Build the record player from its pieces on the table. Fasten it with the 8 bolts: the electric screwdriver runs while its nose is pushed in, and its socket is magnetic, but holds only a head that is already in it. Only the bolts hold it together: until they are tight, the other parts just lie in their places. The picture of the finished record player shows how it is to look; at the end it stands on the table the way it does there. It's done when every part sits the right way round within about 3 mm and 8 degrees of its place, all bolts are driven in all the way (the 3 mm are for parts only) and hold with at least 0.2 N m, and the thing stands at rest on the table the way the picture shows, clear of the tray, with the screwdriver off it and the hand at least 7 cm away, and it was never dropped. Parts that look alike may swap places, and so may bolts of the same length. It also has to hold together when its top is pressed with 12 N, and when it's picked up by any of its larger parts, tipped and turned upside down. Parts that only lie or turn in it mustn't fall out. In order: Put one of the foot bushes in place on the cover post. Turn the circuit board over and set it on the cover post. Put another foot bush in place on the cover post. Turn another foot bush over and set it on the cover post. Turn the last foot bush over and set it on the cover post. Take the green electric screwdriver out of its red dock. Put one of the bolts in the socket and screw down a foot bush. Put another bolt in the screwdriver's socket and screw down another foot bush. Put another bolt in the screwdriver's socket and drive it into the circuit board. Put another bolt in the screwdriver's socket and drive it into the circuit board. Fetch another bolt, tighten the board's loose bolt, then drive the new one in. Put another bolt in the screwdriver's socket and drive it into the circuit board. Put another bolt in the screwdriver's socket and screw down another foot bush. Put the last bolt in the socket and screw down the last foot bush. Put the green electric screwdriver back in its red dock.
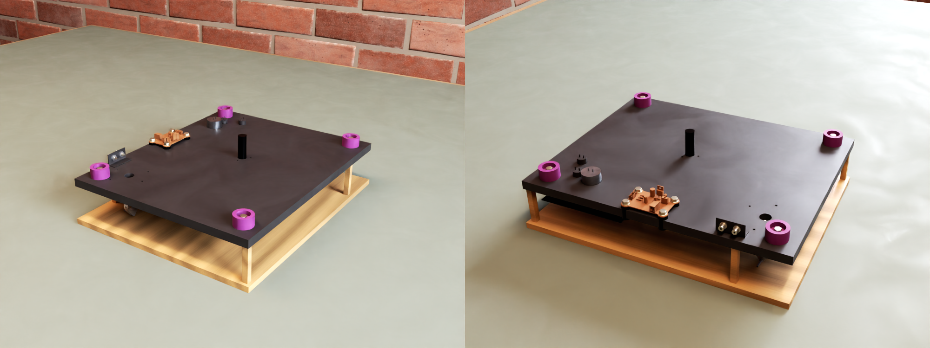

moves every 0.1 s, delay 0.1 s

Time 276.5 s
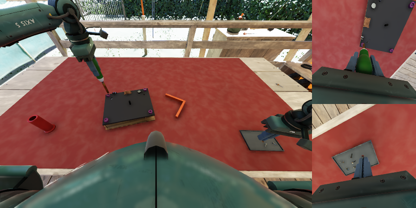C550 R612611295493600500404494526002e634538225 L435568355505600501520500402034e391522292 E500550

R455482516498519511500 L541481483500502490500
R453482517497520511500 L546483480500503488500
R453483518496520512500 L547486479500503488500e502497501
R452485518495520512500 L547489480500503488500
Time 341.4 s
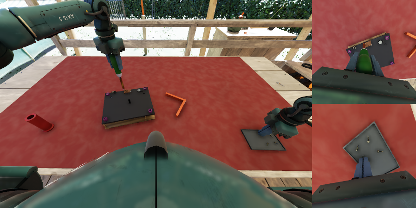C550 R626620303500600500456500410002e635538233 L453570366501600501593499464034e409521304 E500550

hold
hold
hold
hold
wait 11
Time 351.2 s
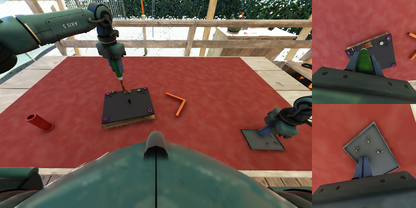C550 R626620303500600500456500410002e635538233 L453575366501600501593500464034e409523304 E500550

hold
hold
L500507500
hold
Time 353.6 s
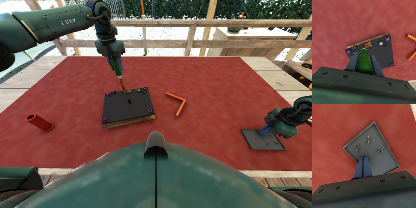C550 R626620303500600500456500410002e635538233 L453573366501600501595499468034e409522304 E500550

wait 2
L502494499
L504489499
L511489496
L519495494
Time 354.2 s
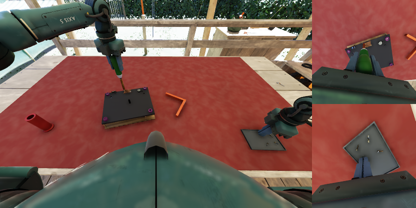C550 R626620303500600500456500410002e635538233 L454571366501600501595499468034e410521304 E500550

L522499493
L519500494
L511500496
hold
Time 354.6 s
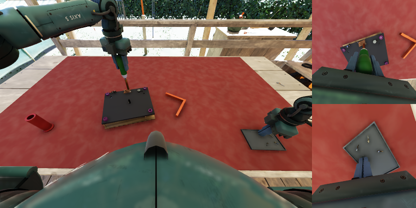C550 R626620303500600500456500410002e635538233 L462570363501600501595499467034e413520305 E500550

hold
L500499500
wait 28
L500501499
L500505499
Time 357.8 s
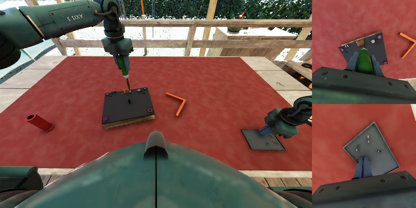C550 R626620303500600500456500410002e635538233 L462570363501600501595499467034e412520305 E500550

L500507500
L500506500
L500504500
L500504500
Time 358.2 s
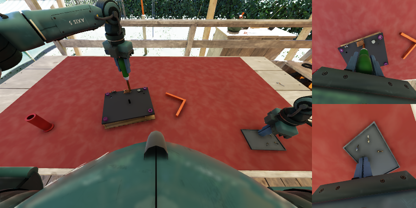C550 R626620303500600500456500410002e635538233 L462573363501600501595499468034e412522305 E500550

L501503500
hold
L500503500
hold
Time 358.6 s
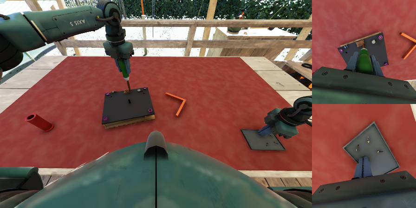C550 R626620303500600500456500410002e635538233 L462574363501600501595499468034e412522306 E500550

hold
L500503500
L500505500
L500507500
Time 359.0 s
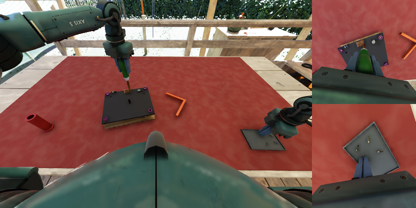C550 R626620303500600500456500410002e635538233 L462574363501600501595499468034e412522306 E500550

L500508500
L500508500
L500506500
hold
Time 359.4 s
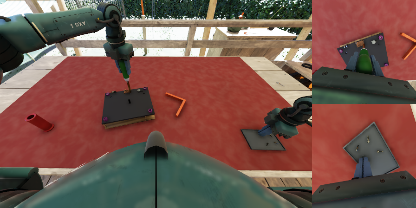C550 R626620303500600500456500410002e635538233 L462575363501600501595499468034e412523306 E500550

L500506500
L500507500
hold
hold
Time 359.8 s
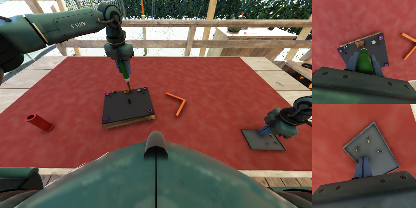C550 R626620303500600500456500410002e635538233 L462575363501600501595499468034e412523306 E500550

L500506500
hold
L500507500
hold
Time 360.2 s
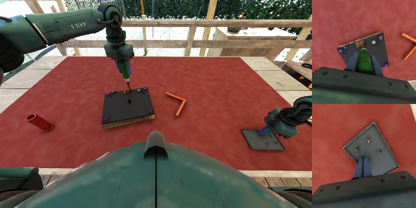C550 R626620303500600500456500410002e635538233 L462575363501600501595499468034e412523306 E500550

hold
hold
hold
L500507500
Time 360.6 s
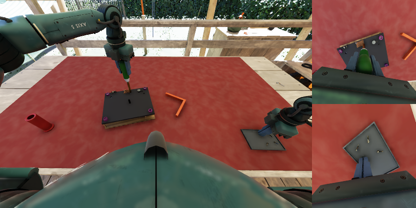C550 R626620303500600500456500410002e635538233 L462575363501600501595499468034e412523306 E500550

hold
hold
hold
hold
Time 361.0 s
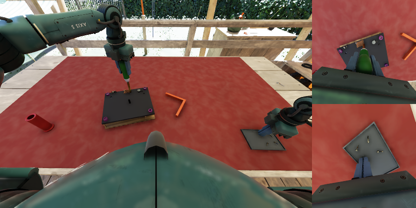C550 R626620303500600500456500410002e635538233 L462575363501600501595499468034e412523306 E500550

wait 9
R500496500 L500504500
R500492500 L500500499
R500489500 L499498499499499499500
R500488500 L499499499
R500488500 L500500500499497500500
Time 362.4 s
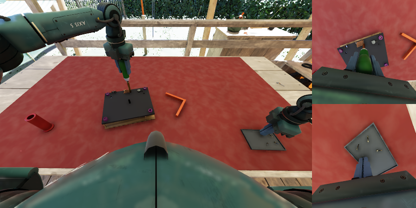C550 R626616303500600500456500410002e635538231 L462574363502600501595499468034e412522305 E500550

R500489500 L501499500499495500500
R500493500 L501499500500499500500
L501498499500504500500
hold
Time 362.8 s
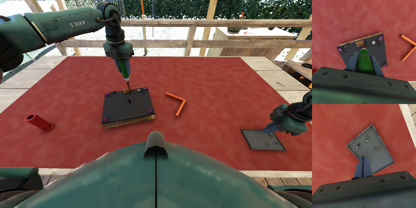C550 R626612302500600500456500410002e635537231 L462574363501600501596499470034e412522306 E500550

L500498500499499500500
L500496500
L500493499
hold
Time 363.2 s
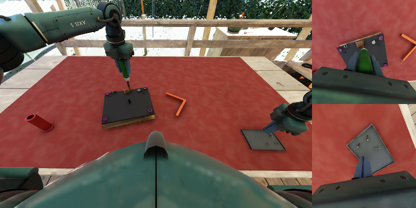C550 R626612302500600500456500410002e635537230 L462574363501600500596499470034e412522305 E500550

hold
hold
hold
L500499500
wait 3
R496498502500495501500 L501494499
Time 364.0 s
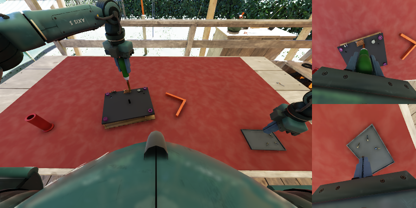C550 R626613303500600500456500410002e635537231 L462573363501600500595499470034e413522306 E500550

R489495504500489503500 L502487498500500499500
R480491505501480504500 L509480493501500496500
R473488505501472506500 L517478485500499492500
R467487507502467508500 L526479477500499488500
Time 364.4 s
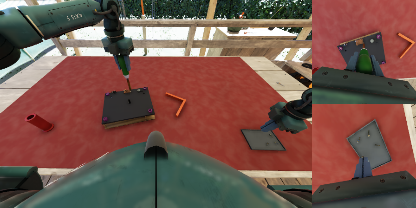C550 R620610304496600500477499403002e635537232 L465567360505600501595495470034e411519304 E500550

R463487509504463509500 L532481472500499485500
R460486509505461509500 L535482469499499483500
R461486509506461509500 L537484467499499482500
R460487510508462509500 L538485466499500482500
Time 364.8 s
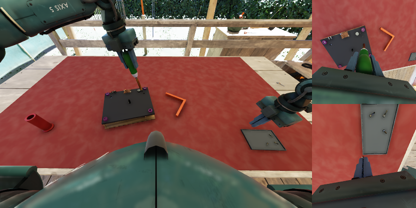C550 R604604308483599500530505405002e635538238 L478559349527596501592474472034e405520302 E500550

R461487511509462509500 L538486466499500482500
R461487510510462509500 L535490469499499483500
R461488510511462509500 L532495471499499485500e492506497
R461490509513463509500 L526500478499500489500
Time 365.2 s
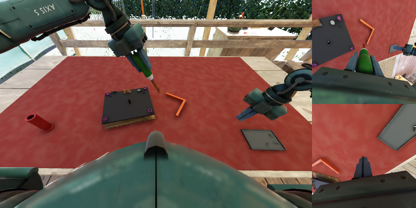C550 R588598312470595500574523437002e634539245 L494555335550587500584452473034e401523300 E500550

R460491509514464509500 L520504486500500493500
R460492510515464509500 L514509493500500496500
R462491511516464509500 L510510497
R462491511517465509500e495501521 L506507499500500499500
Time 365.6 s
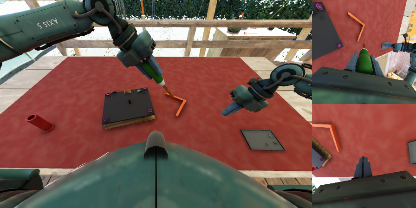C550 R571595316458591500590542490002e633541253 L502558329558582500579444474034e402526301 E500550

R462492510518466509500
R462494510520466509500
R462496509521466509500
R462496509522467509500e492505521
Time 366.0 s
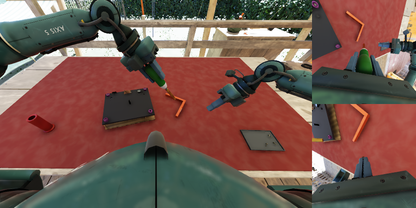C550 R555593321447585500575547546002e630543263 L503560329558582500579444474034e402527301 E500550

R462497509523468509500
R462497509524469509500
R462497508525470509500
R464497509524473509500
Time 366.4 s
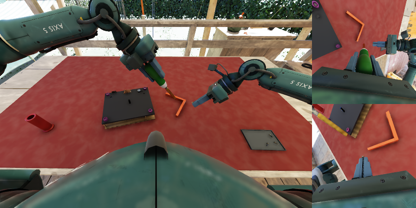C550 R538591325436577500538531587002e625546272 L503559329558582500579444474034e402526301 E500550

R469498508522476508500
R476499506518481506500
R483500504514487504500
R491500502508493502500
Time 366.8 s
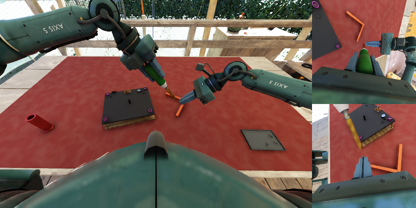C550 R526590328429570500505505600002e621550278 L503559329558582500579444474034e402526301 E500550

R496500501503497501500
hold
hold
hold
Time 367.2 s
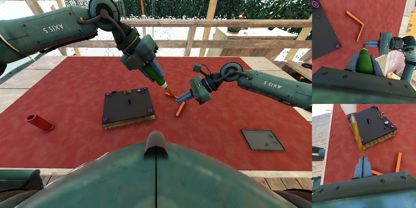C550 R525590328428569500501500600002e621550278 L503559329558582500579444474034e402526301 E500550

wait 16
L501500500
L502501499
L502502499
L502502499
L502502499
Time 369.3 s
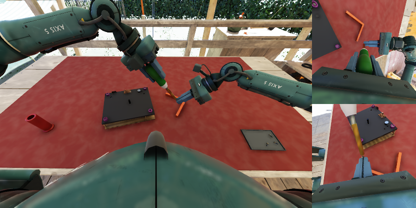C550 R525590328428569500501500600002e621550278 L503559329558582500579444473034e403526301 E500550

L502502499
L502502500
L502502500
R500499500
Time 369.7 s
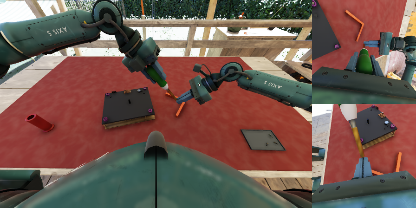C550 R525590328428569500501500600002e621550278 L504561329558581500579444474034e403527302 E500550

L501501500
hold
hold
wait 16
L501501500502503500500
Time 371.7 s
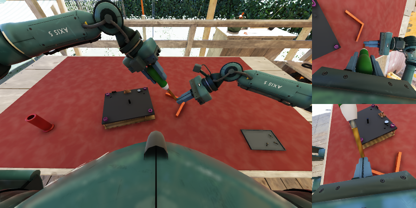C550 R525590328428570500501501600002e621550278 L504561329558581500578444474034e403527302 E500550

L501501500505507500500
L501501500509513500500
L501501500514519500500
L501501499516523500500
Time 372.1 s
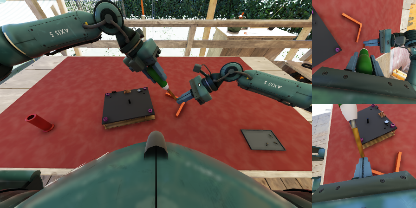C550 R525590328428570500501501600002e621550278 L505561329558581500572449453034e403528302 E500550

L501502499518525500500
L501502499518526500500
L501501499518526500500
L501500499518526500500
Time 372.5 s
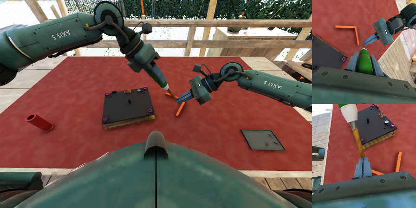C550 R525590328428570500501501600001e621550278 L505561329558581500548466419034e404531303 E500550

L501500499518526500500e502502501
Re501497500 L501500499518526500500
L501501499517525500500
L501500499510516500500
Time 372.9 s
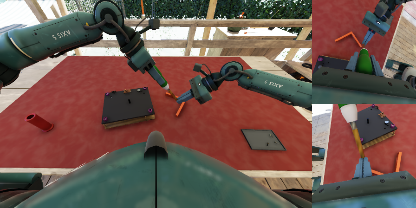C550 R525590328428569500501500600001e621549279 L505560329558581500514490401034e404532303 E500550

L501501499500502500500
L501501500496495500500
hold
hold
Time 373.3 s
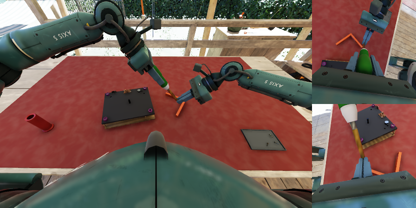C550 R525590328428570500501500600002e621549279 L505560329558582500513490401034e404532303 E500550

L501501499499499500500
hold
hold
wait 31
R499499500500500501515
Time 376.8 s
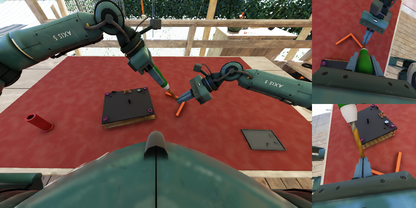C550 R525590328428570500501500600002e621549279 L505560328558582500514490401034e404532303 E500550

R499499500500500501507
hold
hold
R500500499
R504498499
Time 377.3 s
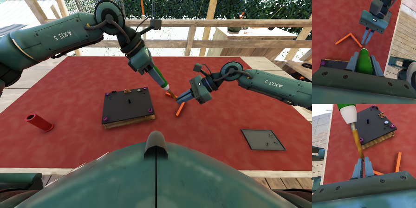C550 R525590328428569500501500600008e621549278 L505560328558582499513490401034e405532303 E500550

R512495499
R522494496499501498500 L496496501
R531495492498502495500 L491488501
R540497488496504492500 L483485505500500502500
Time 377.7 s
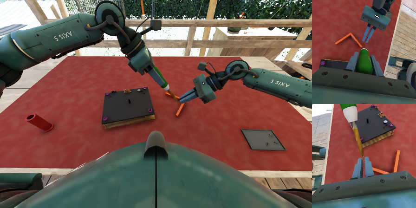C550 R531588327429570500502501600008e624547273 L504560328558582499514489402034e403531303 E500550

R548499485495505490500 L476488511500500506500
R552501483495506489500 L468493520500500511500
R553502482495506489503 L460497526500500514500
R552505482495506489503 L456501529500500516500
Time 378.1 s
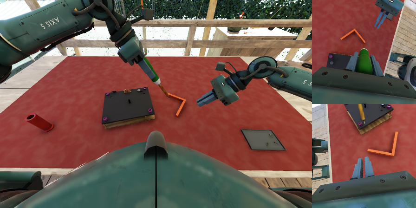C550 R551587320440580501510507599008e631542259 L493556335548588499515491402034e402527301 E500550

R552508482496506488497 L454506530500500517500
R552511482496506488500 L455508530501500517500
R552511482496506489496 L456509531501500517500
R552511482496507489500 L457510531500500517500
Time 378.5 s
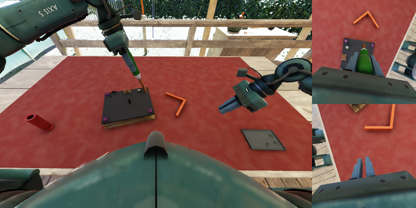C550 R573591313454589501521510597011e634539244 L474558347526597499516495401034e404524302 E500550

R552510481497507489500 L458512530500500516500e508493503
R552510480497507488500 L463513524501500513500
R551510480497507488495 L472512517501500510500
R551512481497507489500e499497474 L483513510500500507500
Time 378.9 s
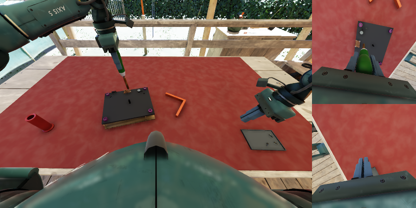C550 R595595304469595500533510594000e635536231 L458564358505600499517499401034e406523303 E500550

R552514482498507489500 L492513505
R551516483498507489500 L497509502
R550518484499507489500
R548519484499507489500 L500500500
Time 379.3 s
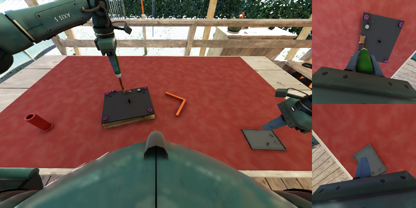C550 R617601297484599500544507590000e634533223 L454568360501600499517499401034e407524303 E500550

R548518483499507490500e497497487
R540517485500505491500 Le499497499
R529518489500504493500e499500495 L500499500
R516517495
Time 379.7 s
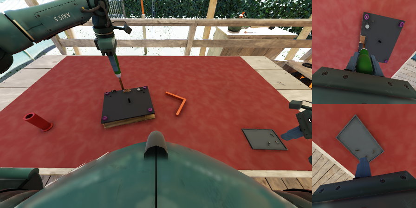C550 R635609290497600500552501586000e633531219 L454568360501600499517499401034e406524303 E500550

R508517499500501498500
R503511500
hold
R500501500
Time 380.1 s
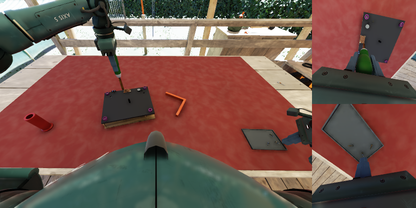C550 R639614289500600500553500585000e633531220 L454567360501600499517499401034e407523303 E500550

hold
hold
hold
hold
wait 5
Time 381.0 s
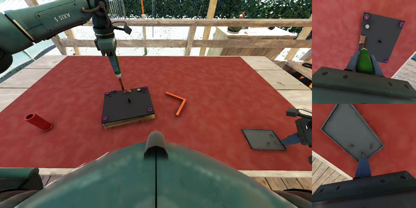C550 R639614289500600500553500585000e633531220 L454567360501600499517499401034e407523303 E500550

hold
hold
hold
hold
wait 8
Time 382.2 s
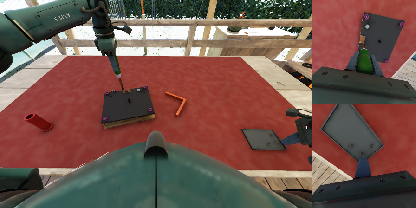C550 R639614289500600500553500585000e633531220 L454567360501600499517499401034e407523303 E500550

hold
hold
hold
hold
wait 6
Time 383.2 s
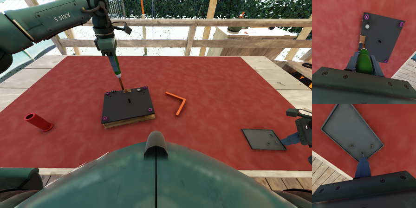C550 R639614289500600500553500585000e633531220 L454567360501600499517499401034e407523303 E500550

hold
hold
hold
hold
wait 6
